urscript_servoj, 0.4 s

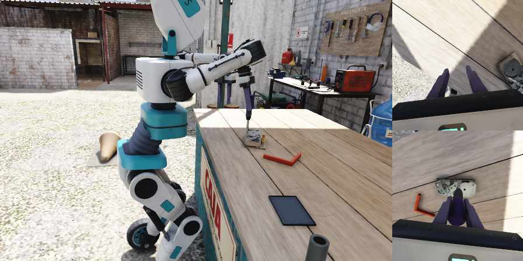R joints 115 8 -105 84 -77 88 -68, 498 -32 186, 19 -15 -97, 65 76 1, 36. L joints 108 47 -99 99 -79 90 79, 483 235 163, 5 0 -100, 47 -88 3, 50. Torso joints 273. Base. Camera -241 -1159 479, 34 89 -31, 94 -35 3
servoj([2.0128, 0.1482, -1.8292, 1.4630, -1.3438, 1.5293, -1.1878]) # right
rq_move(184) # right
servoj([1.8880, 0.8218, -1.7328, 1.7193, -1.3863, 1.5734, 1.3763]) # left
rq_move(156) # left
set_torso([0.273])
set_base([0.000, 0.000, 0.0000])

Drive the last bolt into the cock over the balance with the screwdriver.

servoj([2.0282, 0.1474, -1.8164, 1.4545, -1.3270, 1.5531, -1.1970]) # right
rq_move(204) # right
servoj([1.8897, 0.8234, -1.7321, 1.7228, -1.3860, 1.5742, 1.3784]) # left
set_base([0.000, 0.000, 0.0002])
